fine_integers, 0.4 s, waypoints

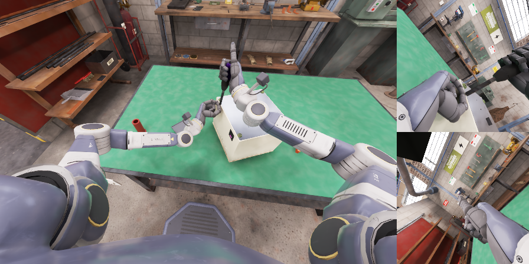R 585 16 1138, 35 92 17, 92 -37 14, 0, tips 65 95 80, 22 35 63, 6 31 58, -11 28 52, -28 41 70. L 569 -38 952, 37 -92 10, -93 -38 1, 0, tips 18 -41 106, 19 -54 107, 7 -44 66, -10 -42 58, -21 -41 53. Base. Camera 106 10 1381, 57 7 -82, 13 -99 0
58493,1603,113843,-12768,-10293,-16729,0,6514,9521,7976,2178,3463,6339,567,3100,5810,-1120,2774,5171,-2802,4065,6978,56896,-3825,95153,13994,-9347,15425,0,1761,-4072,10568,1933,-5350,10721,671,-4390,6566,-1018,-4209,5825,-2137,-4112,5306,0,0,0

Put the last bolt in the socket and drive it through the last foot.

58809,1724,113764,-12771,-10277,-16724,0,6454,9562,7932,2182,3557,6145,559,3293,5771,-1148,2885,5087,-2804,4056,6840,56939,-3848,95280,13975,-9390,15439,0,1857,-4272,10566,1998,-4966,10499,668,-4391,6556,-1062,-4242,5841,-2078,-4072,5365,0,50,1
